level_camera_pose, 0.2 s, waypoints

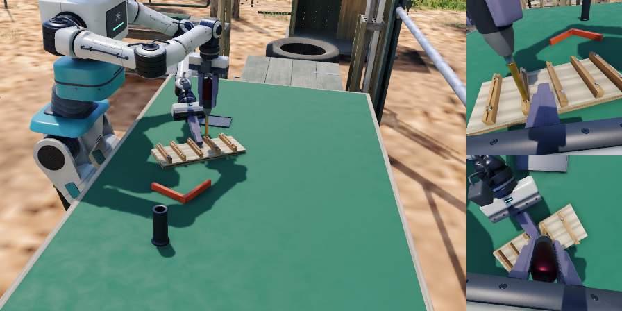R -50 668 1631, 0 100 1, 97 0 -24, 33. L -75 807 1605, 30 45 -84, -94 0 -34, 0. Base. Camera 1598, 3 47 88, 100 -6 0
R487667658500600501597500476033 L481702651530545416406500466000 B500500500

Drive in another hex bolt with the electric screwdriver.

R487667658500600500597500476000 L481704652530547417406500465000 B500500499
